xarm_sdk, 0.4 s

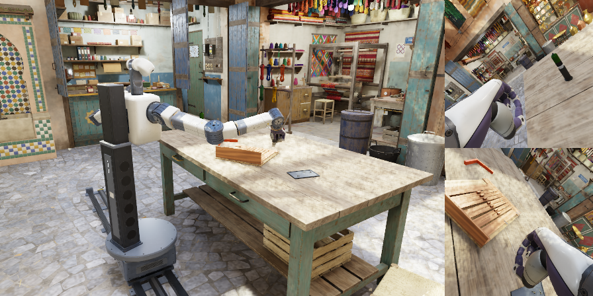R 479 -680 133, 3 1 -100, 90 43 3, 0, tips 17 40 106, 19 53 107, 6 43 70, -10 41 63, -22 40 57. L 481 461 252, 42 -7 -91, -89 16 -42, 0, tips 18 -40 106, 20 -51 108, 7 -44 64, -10 -42 57, -21 -41 52. Base. Camera -913 -1596 609, 70 66 -28, 69 -73 -1
right.set_servo_cartesian([478.8, -680.2, 132.6, 178.2, 0.2, 115.7])
right.set_gripper_position(0)
right.move_thumb(17.5, 39.5, 105.6)
right.move_index(19.0, 52.8, 107.3)
right.move_middle(6.5, 43.3, 70.1)
right.move_ring(-9.8, 41.1, 62.7)
right.move_little(-21.6, 40.0, 56.7)
left.set_servo_cartesian([480.7, 460.6, 251.7, -155.1, 0.3, -100.0])
left.set_gripper_position(0)
left.move_thumb(17.5, -40.4, 106.1)
left.move_index(19.7, -51.1, 107.5)
left.move_middle(6.6, -44.4, 64.4)
left.move_ring(-10.4, -42.5, 57.2)
left.move_little(-21.3, -41.2, 52.4)
base.move(0.0, 0.0, 0.0)

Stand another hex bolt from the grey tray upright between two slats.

right.set_servo_cartesian([477.9, -679.6, 133.8, 178.2, 0.3, 115.7])
right.move_thumb(17.6, 39.6, 105.2)
right.move_index(19.2, 51.8, 106.4)
right.move_middle(6.4, 43.2, 70.7)
right.move_ring(-9.9, 41.1, 62.7)
right.move_little(-21.5, 40.0, 56.7)
left.set_servo_cartesian([479.7, 461.3, 252.0, -155.0, 0.2, -100.0])
left.move_thumb(18.4, -44.1, 104.0)
left.move_index(19.9, -47.3, 105.0)
left.move_middle(6.6, -44.4, 64.8)
left.move_ring(-10.2, -42.3, 57.2)
left.move_little(-20.6, -40.3, 53.2)
base.move(26.3, 100.8, -4.0)
